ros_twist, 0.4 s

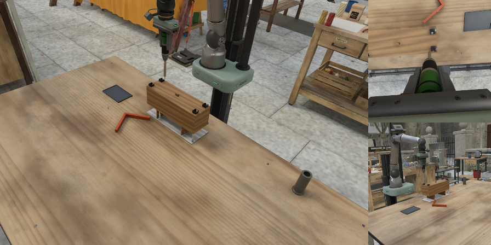R 489 64 1110, 0 0 -100, 3 -100 0, 33. Base. Camera 1249 896 1620, -57 -51 -65, -70 71 6

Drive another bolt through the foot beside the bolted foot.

twist: {linear: {x: 0.005, y: -0.033, z: -0.006}, angular: {x: 0.00, y: 0.00, z: 0.00}}
gripper: {position: 0.023}
cmd_vel: {linear: {x: 0.000, y: 0.000}, angular: {z: 0.000}}
